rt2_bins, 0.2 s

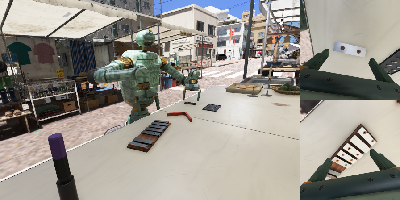R 503 -409 104, 21 -1 -98, 34 94 7, 105. L 485 123 46, 4 -39 -92, 99 12 0, 110. Base. Camera 1049 -1011 374, -64 72 -25, 75 65 -5

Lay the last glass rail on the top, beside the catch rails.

0 128 128 128 128 128 128 11 127 127 120 127 127 128 0 128 128 128
